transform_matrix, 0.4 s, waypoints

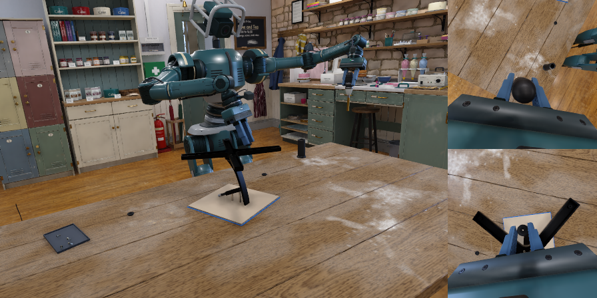R 594 -214 251, 36 18 -91, 44 -90 -1, 23. L 428 490 374, 13 -42 -90, -96 -29 0, 34. Base. Camera 1445 -784 515, -84 47 -27, 50 86 -6
right matrix: 0.822 0.439 0.362 0.594 0.400 -0.898 0.182 -0.214 0.405 -0.005 -0.914 0.251; gripper: 0.023
left matrix: 0.259 -0.958 0.125 0.428 -0.860 -0.288 -0.421 0.490 0.439 0.001 -0.899 0.374; gripper: 0.034
base: 0.000 0.000 0.000

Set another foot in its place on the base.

right matrix: 0.874 0.283 0.395 0.651 0.259 -0.959 0.114 -0.282 0.411 0.003 -0.911 0.251; gripper: 0.010
left matrix: 0.261 -0.958 0.122 0.428 -0.860 -0.288 -0.421 0.491 0.438 0.004 -0.899 0.375; gripper: 0.000
